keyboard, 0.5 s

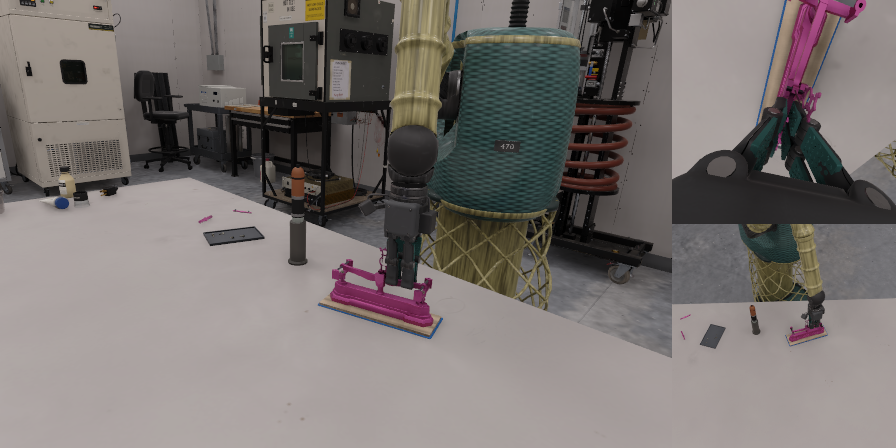R 131 343 733, 0 100 -1, 48 1 88, 6. Camera 429, 1 32 95, 100 -3 0

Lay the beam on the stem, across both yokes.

> f4 w1 x5
